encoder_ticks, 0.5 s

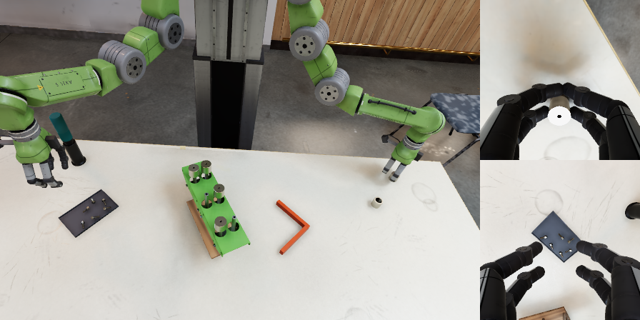R joints 30 3 63 42 126 140 -92, 495 -436 953, 0 0 -100, -99 -15 0, 42, tips 18 -29 146, 18 29 147, -18 29 147, -18 -29 147. L joints 66 19 10 65 38 -114 -68, 274 631 785, 0 0 -100, -77 64 0, 0, tips 18 9 142, 18 -3 140, -18 -20 146, -18 20 146. Torso joints 758. Base. Camera 970 25 1591, -66 4 -75, -2 100 7
2389,2083,2769,2529,3486,3637,1001,42,18,-29,146,18,29,147,-18,29,147,-18,-29,147,2800,2262,2158,2790,2483,746,1275,0,18,9,142,18,-3,140,-18,-20,146,-18,20,146,758,0,0,2048

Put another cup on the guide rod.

2389,2082,2768,2529,3486,3636,1001,42,18,-29,146,18,28,146,-18,29,147,-18,-29,147,2797,2249,2180,2808,2504,707,1300,0,18,5,140,18,2,137,-18,5,136,-18,-5,135,758,0,0,2048
